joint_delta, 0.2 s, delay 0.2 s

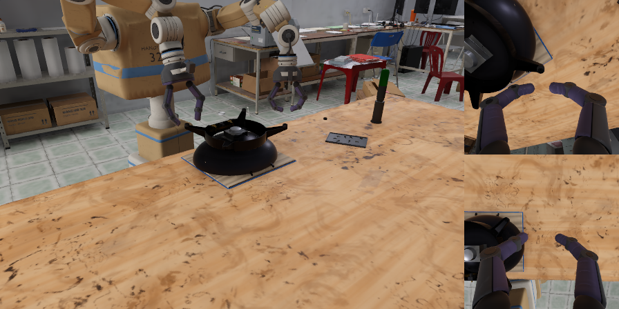R joints 130 26 -121 110 -66 7 -90, 458 -241 220, 33 -6 -94, -18 -98 0, 46, tips 0 -31 146, 0 31 147. L joints 108 -6 -122 42 -67 34 14, 547 103 172, 13 -11 -99, 64 77 0, 22, tips 0 20 130, 0 -19 131. Torso joints 454. Base. Camera 1166 -812 542, -62 65 -43, 73 69 0

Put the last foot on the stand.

R500500500500500500500501i500500500 L500584543598490437505499t500499500i500501500
